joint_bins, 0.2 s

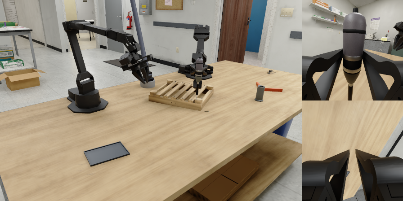R joints 21 -14 114 0 55 82, 403 -338 198, 40 15 -90, 78 46 42, 12. L joints 52 33 91 2 -41 -2, 474 -49 212, 63 -76 14, -77 -64 0, 35. Camera 1199 -961 512, -71 59 -37, 64 77 0

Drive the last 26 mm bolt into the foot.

128 128 128 128 128 128 46 128 129 128 128 126 128 95
